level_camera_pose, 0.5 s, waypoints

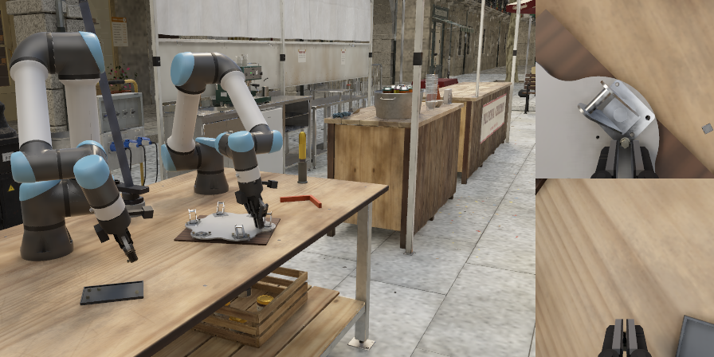R -370 507 1341, 17 90 40, 45 29 -84, 3. L -39 529 1682, 18 98 13, 56 0 -83, 11. Camera 576, 0 23 97, 100 2 0
R408627585517590540545529416003 L490632670518598513556500417011

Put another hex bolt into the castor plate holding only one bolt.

R414626596529577557477564426000 L488625669
